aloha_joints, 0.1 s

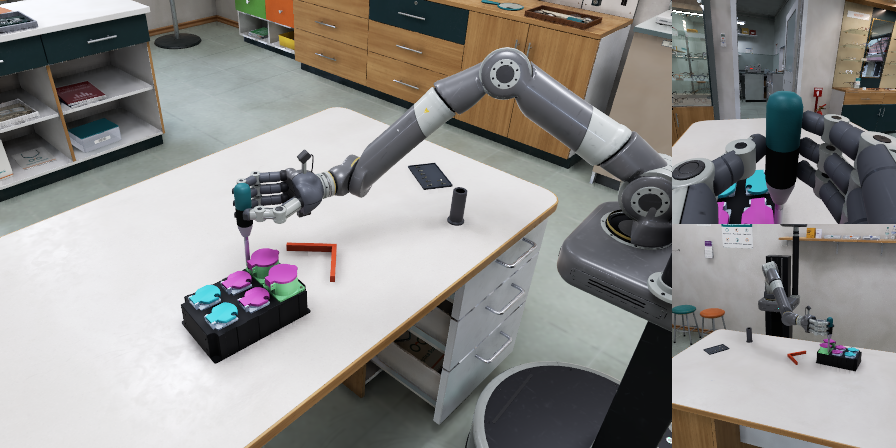R joints -14 55 21 85 103 60 -82, 698 559 243, 31 95 0, 95 -31 0, 29, tips 0 -28 175, 30 24 177, 0 24 178, -30 24 178. Torso joints 680. Base. Camera -129 1197 915, 55 -61 -57, -74 -67 1
[-0.246, 0.964, 0.366, 1.477, 1.798, 1.051, -1.428, 0.19, 0.000, -0.028, 0.175, 0.030, 0.024, 0.177, 0.000, 0.024, 0.178, -0.030, 0.024, 0.178, 0.680, 0.000, 0.000, 0.000]

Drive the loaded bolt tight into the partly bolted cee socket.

[-0.244, 0.966, 0.364, 1.474, 1.791, 1.052, -1.422, 0.09, 0.000, -0.004, 0.166, 0.030, 0.011, 0.173, 0.000, 0.010, 0.174, -0.030, 0.008, 0.172, 0.680, 0.000, 0.000, 0.000]
